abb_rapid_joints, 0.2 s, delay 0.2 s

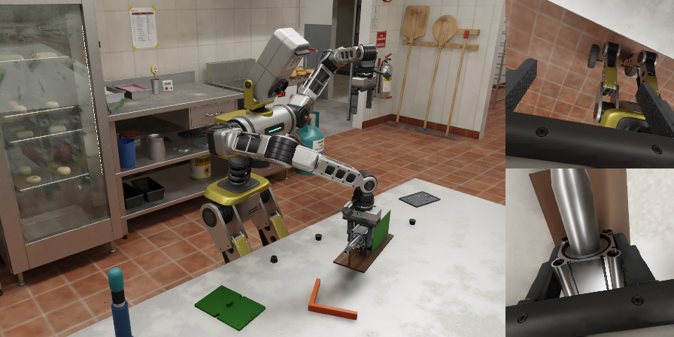R joints 99 12 -122 72 -71 65 -43, 516 -67 63, 0 0 -100, -99 -12 0, 53. L joints -2 130 33 108 138 -100 35, 311 293 409, 0 0 -100, 0 -100 0, 110. Torso joints 360. Base. Camera 1068 -1264 798, -60 72 -35, 77 64 -1
T_ROB_R: MoveAbsJ [98.7,12.1,-121.6,72.2,-71.3,64.7,-43.3], vmax, fine, tool0;
T_ROB_R: g_MoveTo 53.0;
T_ROB_L: MoveAbsJ [-1.7,130.1,32.9,107.6,138.1,-99.9,35.2], vmax, fine, tool0;
T_ROB_L: g_MoveTo 110.0;
Set_torso [360.0];
Set_base [0.0,0.0,0.0];

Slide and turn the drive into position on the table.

T_ROB_R: MoveAbsJ [98.4,12.5,-120.4,74.2,-72.9,65.1,-54.0], vmax, fine, tool0;
T_ROB_R: g_MoveTo 42.3;
T_ROB_L: MoveAbsJ [-1.6,130.0,32.9,107.8,138.1,-99.9,35.3], vmax, fine, tool0;
